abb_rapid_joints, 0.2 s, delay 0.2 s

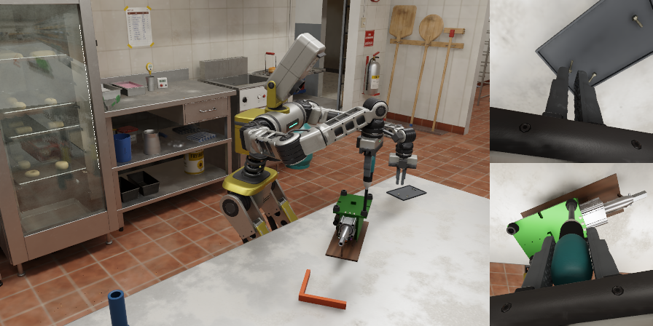R joints 99 40 -74 83 -85 112 -134, 487 -223 274, 1 0 -100, -1 -100 0, 35. L joints 72 43 -72 83 -103 93 -41, 511 253 62, 0 -1 -100, 98 20 0, 9. Torso joints 330. Base. Camera 799 -1554 798, -47 81 -35, 86 51 -1
T_ROB_R: MoveAbsJ [99.4,39.9,-73.9,83.4,-85.3,112.4,-134.1], vmax, fine, tool0;
T_ROB_R: g_MoveTo 34.5;
T_ROB_L: MoveAbsJ [72.0,43.4,-72.3,82.8,-103.2,93.2,-41.4], vmax, fine, tool0;
T_ROB_L: g_MoveTo 8.6;
Set_torso [330.5];
Set_base [0.0,0.0,0.0];

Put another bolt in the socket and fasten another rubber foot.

T_ROB_R: MoveAbsJ [98.8,40.1,-74.1,83.8,-85.4,111.9,-133.9], vmax, fine, tool0;
T_ROB_R: g_MoveTo 25.0;
T_ROB_L: MoveAbsJ [69.9,42.3,-73.7,81.1,-104.9,90.2,-45.7], vmax, fine, tool0;
T_ROB_L: g_MoveTo 9.3;
